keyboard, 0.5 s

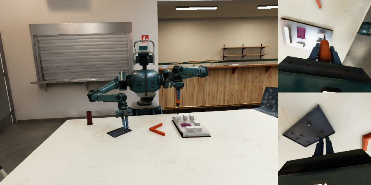R -106 430 1056, 14 94 -31, 92 0 40, 9. L 285 264 1203, 0 100 1, -1 -1 100, 34. Base. Camera 467, -1 18 98, 100 4 0

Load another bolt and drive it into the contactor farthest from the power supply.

L> a1 f1 w2 l1 x34
